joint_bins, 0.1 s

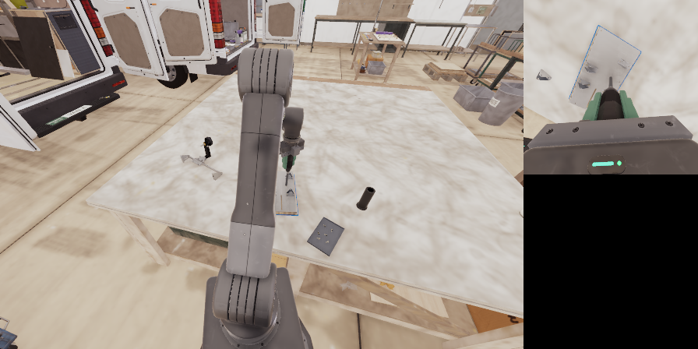R joints 16 45 75 0 60 141, 575 -220 163, 0 0 -100, 39 -92 0, 32. Torso joints 449. Base. Camera -85 -12 736, 72 -10 -68, -13 -99 0

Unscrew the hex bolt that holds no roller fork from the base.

128 128 128 128 128 116 0 128 128 128 128
